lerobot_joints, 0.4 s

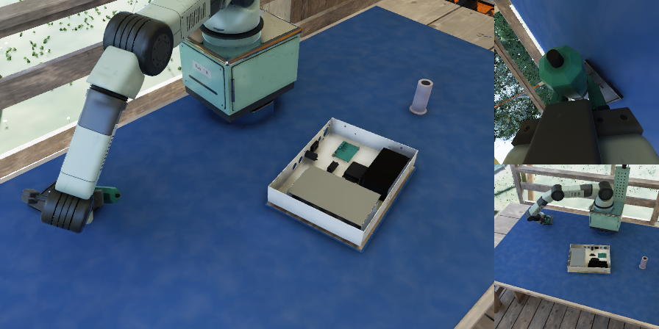R joints 67 82 -4 53 -27 88 -112, 72 -525 50, -69 38 -61, 48 -39 -78, 38. Camera 876 -760 830, -55 49 -68, 67 74 0
{"j1.pos": 67.1, "j2.pos": 82.4, "j3.pos": -3.8, "j4.pos": 53.1, "j5.pos": -27.1, "j6.pos": 88.3, "j7.pos": -112.2, "grip.pos": 41}

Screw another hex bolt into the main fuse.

{"j1.pos": 66.8, "j2.pos": 77.7, "j3.pos": -3.2, "j4.pos": 58.2, "j5.pos": -27.3, "j6.pos": 87.1, "j7.pos": -113.5, "grip.pos": 30}
